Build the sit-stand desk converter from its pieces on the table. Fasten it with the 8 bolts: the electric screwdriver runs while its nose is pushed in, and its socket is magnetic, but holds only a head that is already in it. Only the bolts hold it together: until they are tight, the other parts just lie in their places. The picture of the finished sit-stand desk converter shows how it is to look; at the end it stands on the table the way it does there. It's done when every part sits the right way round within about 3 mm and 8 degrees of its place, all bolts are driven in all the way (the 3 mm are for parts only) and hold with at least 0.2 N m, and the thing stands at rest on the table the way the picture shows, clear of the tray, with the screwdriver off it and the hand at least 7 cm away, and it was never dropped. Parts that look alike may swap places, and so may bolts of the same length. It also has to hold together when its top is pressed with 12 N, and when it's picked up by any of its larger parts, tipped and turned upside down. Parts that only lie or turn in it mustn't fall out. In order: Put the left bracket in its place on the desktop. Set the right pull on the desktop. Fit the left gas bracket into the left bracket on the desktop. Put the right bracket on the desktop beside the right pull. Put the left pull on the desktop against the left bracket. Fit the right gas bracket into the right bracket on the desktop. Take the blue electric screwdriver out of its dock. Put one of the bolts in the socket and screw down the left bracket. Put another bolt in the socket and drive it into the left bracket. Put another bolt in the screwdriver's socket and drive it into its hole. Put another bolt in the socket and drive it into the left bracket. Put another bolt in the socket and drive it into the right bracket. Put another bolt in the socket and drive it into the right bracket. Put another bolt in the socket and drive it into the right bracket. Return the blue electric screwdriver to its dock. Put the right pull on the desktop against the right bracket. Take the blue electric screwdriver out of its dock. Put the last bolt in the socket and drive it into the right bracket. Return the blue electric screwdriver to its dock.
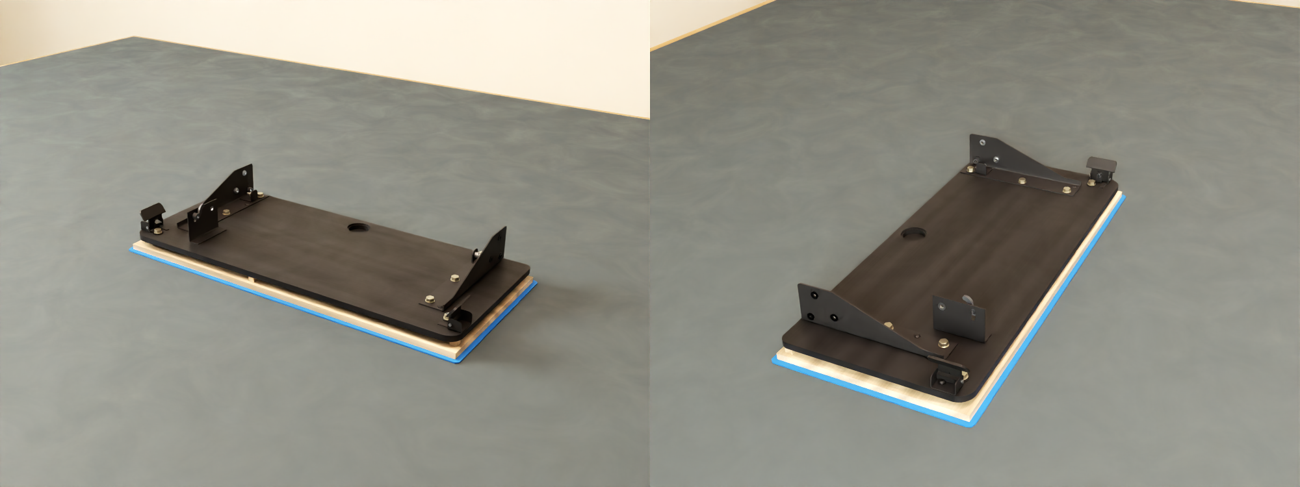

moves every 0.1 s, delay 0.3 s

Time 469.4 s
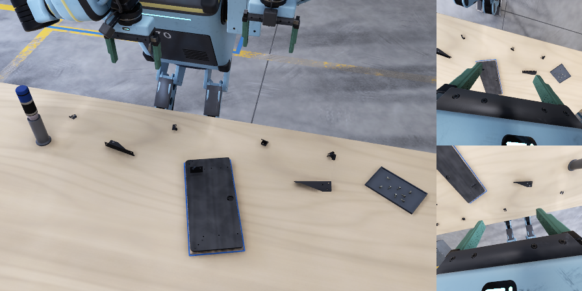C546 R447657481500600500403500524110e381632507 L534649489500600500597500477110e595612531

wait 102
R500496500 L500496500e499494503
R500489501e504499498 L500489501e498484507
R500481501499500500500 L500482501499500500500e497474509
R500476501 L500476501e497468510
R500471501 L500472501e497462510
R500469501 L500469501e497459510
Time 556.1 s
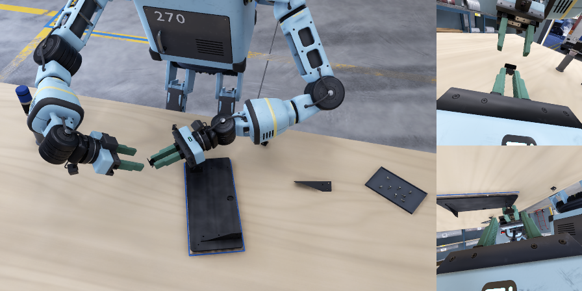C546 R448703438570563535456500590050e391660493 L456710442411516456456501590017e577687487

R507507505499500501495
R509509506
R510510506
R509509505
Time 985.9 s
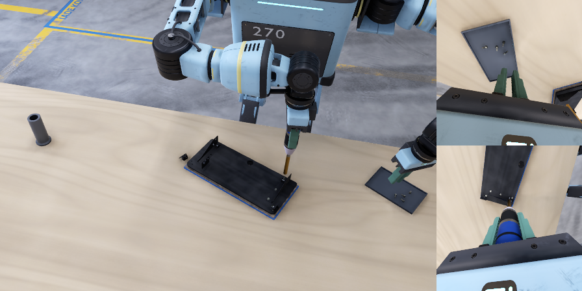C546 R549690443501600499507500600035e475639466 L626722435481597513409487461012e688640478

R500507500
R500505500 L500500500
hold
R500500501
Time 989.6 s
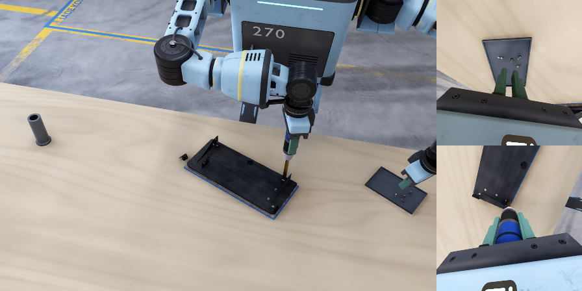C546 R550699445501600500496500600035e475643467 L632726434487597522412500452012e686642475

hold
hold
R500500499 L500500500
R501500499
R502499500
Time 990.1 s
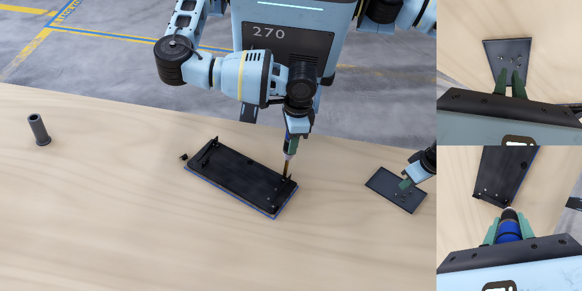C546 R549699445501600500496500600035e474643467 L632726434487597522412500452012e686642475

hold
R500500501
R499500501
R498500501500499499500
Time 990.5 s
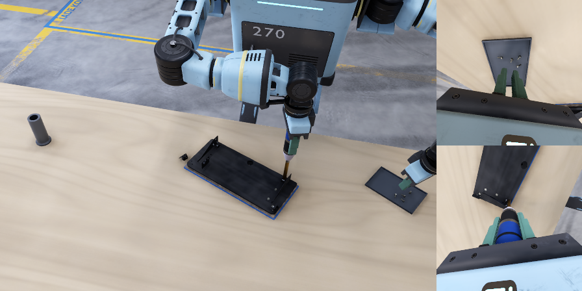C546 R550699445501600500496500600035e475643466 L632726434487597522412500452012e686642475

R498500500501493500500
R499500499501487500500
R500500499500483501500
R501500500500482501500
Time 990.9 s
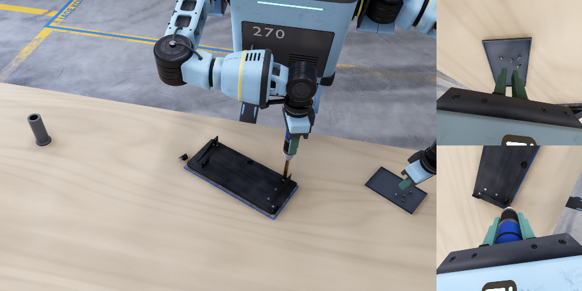C546 R550699445502600499495501600035e474644467 L632726434487597522412500452012e686642475

R501500500500482501500
R500500500500482500500
R500500500500482500500
R500500501500482500500
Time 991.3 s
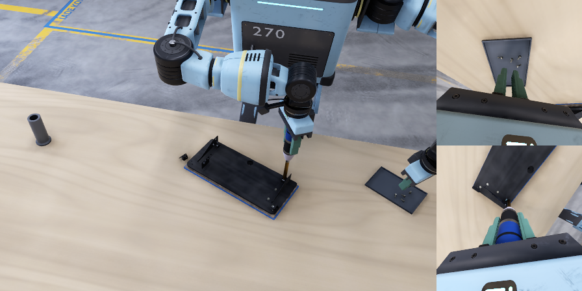C546 R550699445501600500472500596035e475643466 L632726434487597522412500452012e686642475

R500500500500482500500
R499500500501482500500
R500500500501482500500
R500500500500482500500
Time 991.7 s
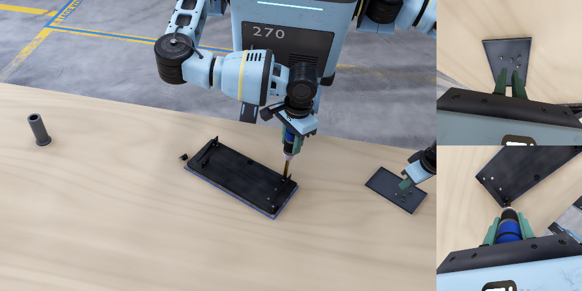C546 R550699445501600500443500582035e475642466 L632726434487597522412500452012e686642475

R500498500500482500500
R500499500500482500500
R500500500500482500500
R500500500500482501500
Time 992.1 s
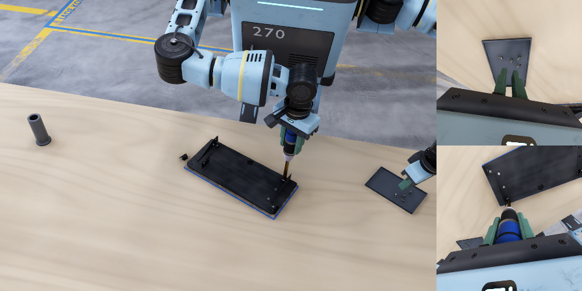C546 R549699445501600501425500566035e475642466 L632726434487597522412500452012e686642475

R500501500500482501500
R500501500500483500500
R500501500500492500500
R500501500500502500500
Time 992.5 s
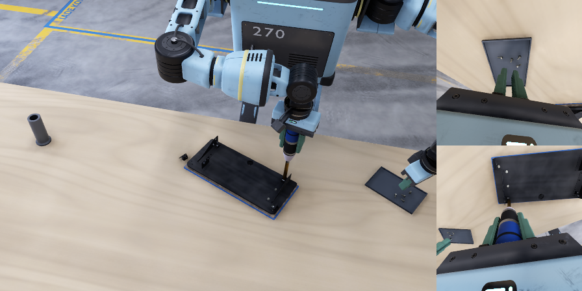C546 R549699445500600501410500543035e475641466 L632726434487597522412500452012e686642475

R500501500500505500500
hold
hold
hold
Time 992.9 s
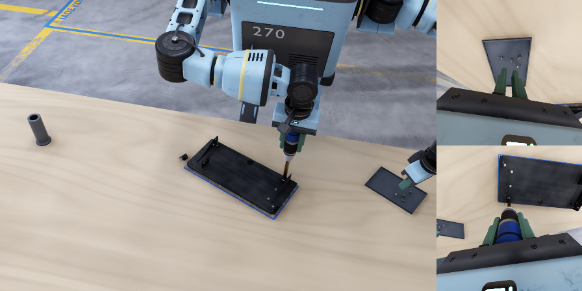C546 R549699445500600501405499532035e475641466 L632726434487597522412500452012e686642475

Re500505500
hold
hold
hold
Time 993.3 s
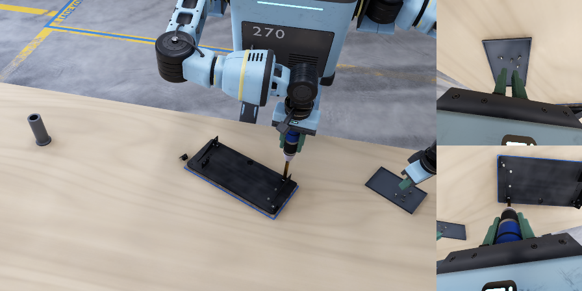C546 R549699445500600501406499533035e475641466 L632726434487597522412500452012e686642475

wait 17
R500502500
R500503500
R500503500
R500503500
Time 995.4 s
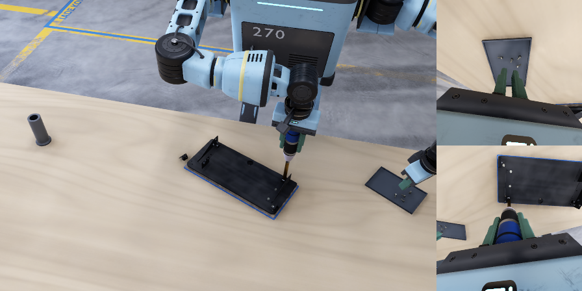C546 R549699445500600501406500533035e475642466 L632726434487597522412500452012e686642475

hold
R500503500
hold
R500503500
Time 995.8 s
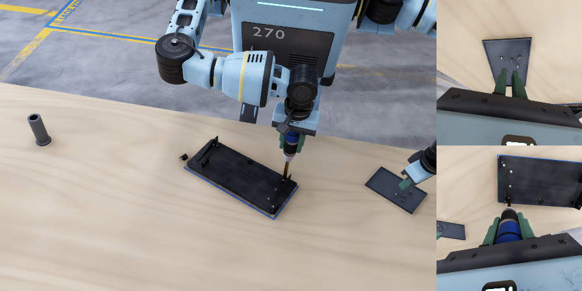C546 R549700445500600501405500532035e475642466 L632726434487597522412500452012e686642475

hold
R500503500
hold
hold
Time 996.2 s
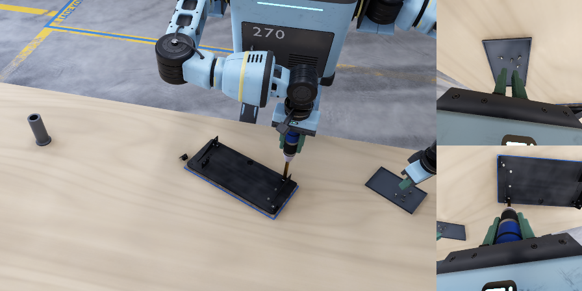C546 R549700445500600501406500533035e475642466 L632726434487597522412500452012e686642475

hold
hold
hold
hold
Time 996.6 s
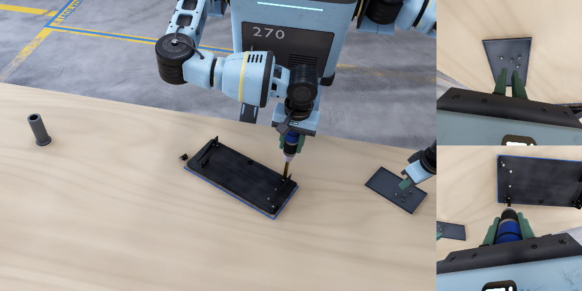C546 R549700445500600501406500533035e475642466 L632726434487597522412500452012e686642475

R500502500
R500501500
R500500500
R500499500
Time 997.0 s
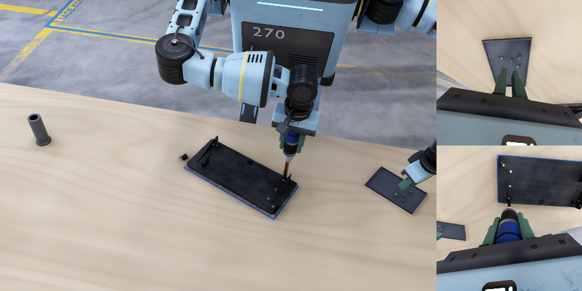C546 R549700445500600501406500533035e475642466 L632726434487597522412500452012e686642475

R500498500
R500496500
R500494500
R500493500
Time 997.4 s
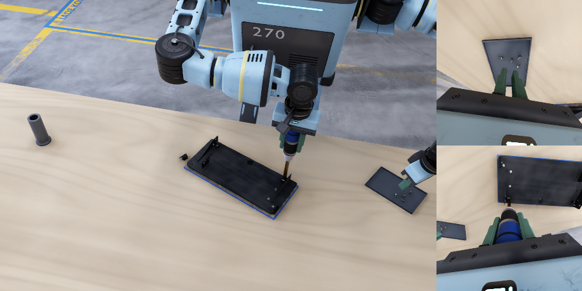C546 R549699445500600501406500533035e475642466 L632726434487597522412500452012e686642475

R500494500
R500497500
R500497500
hold
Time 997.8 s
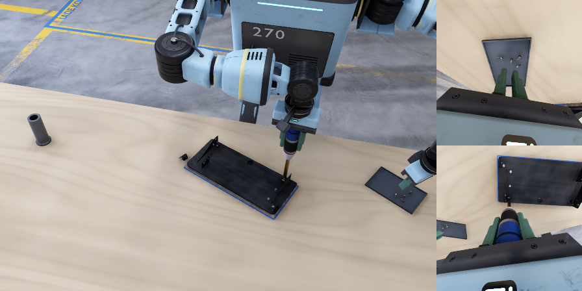C546 R549697445500600501406500533035e475641466 L632726434487597522412499452012e686642475

hold
hold
hold
hold
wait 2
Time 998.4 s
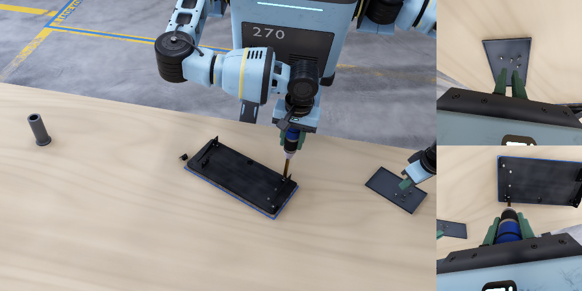C546 R549697445500600501406499533035e475640466 L632726434487597522412500452012e686642475

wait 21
R500497500
R499494500
R499491500500501500500
R499487498500503500500
R497485495500506500500
R494485492500511500500
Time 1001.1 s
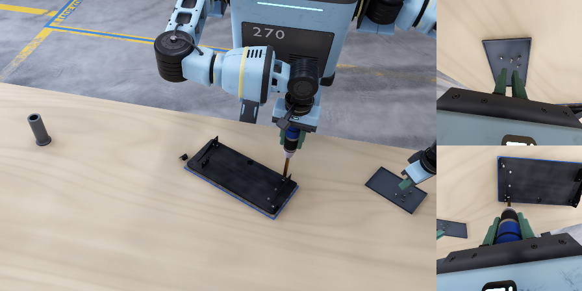C546 R549695445500600501406499534035e475640466 L632726434487597522412500452012e686642475

R491488488500516500500
R489493484500521500500
R488497482500524500500
R486500481500526500500
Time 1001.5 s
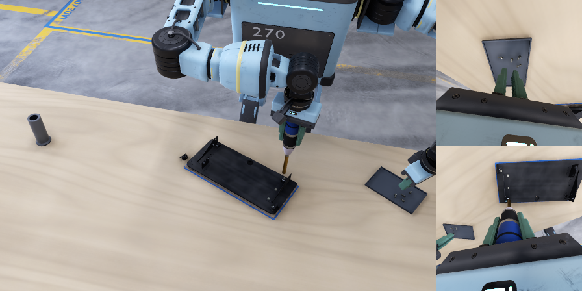C546 R547689442500600501413499549035e473637466 L632726434487597522412500452012e686642475

R486501481499526500500
R486502482499525500500
R487504485500522500500
R490508488500518500500
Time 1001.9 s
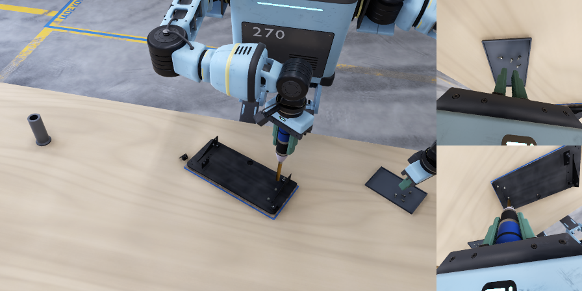C546 R542689435501600501434499575035e471637466 L632726434487597522412500452012e686642475

R494511491500513500500
R497513494500508500500
R499512498
R500510500
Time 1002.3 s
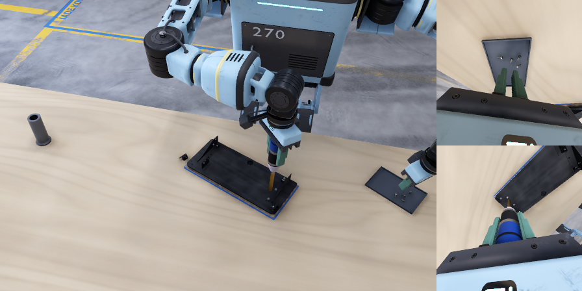C546 R537692428501600501460500592035e469638467 L632726434487597522412500452012e686642475

R500507500
hold
R500500500
R500500500
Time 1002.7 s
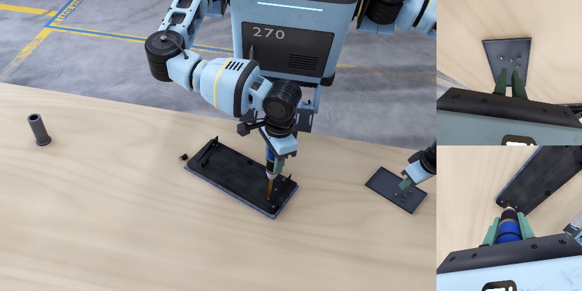C546 R536697427501600501465500594035e470641467 L632726434487597522412500452012e686642475

R500500500500501500500
hold
hold
hold
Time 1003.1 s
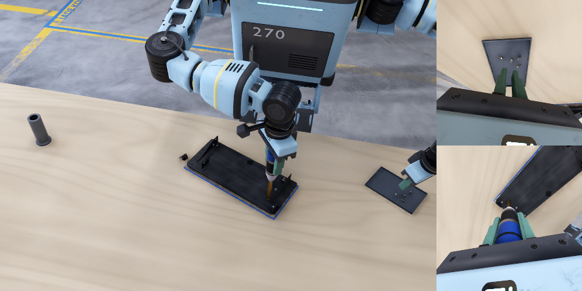C546 R536698427501600501465500594035e470641467 L632726434487597522412500452012e686642475

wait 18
R500500500
R500501499
R501502499
R501501500
hold
hold
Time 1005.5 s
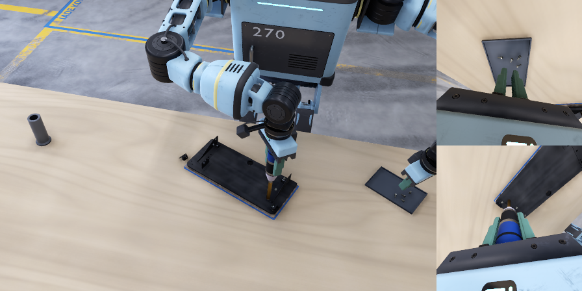C546 R536699427501600501465500594035e470642467 L632726434487597522412500452012e686642475

hold
R501500500
hold
R500500501
R499499500
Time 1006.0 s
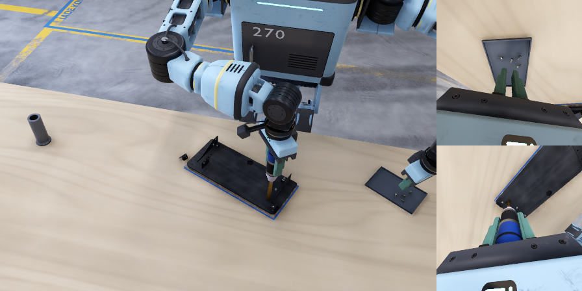C546 R536699427501600501465500594035e470642467 L632726434487597522412500452012e686642475

hold
R499499499
R500499499
R501499499
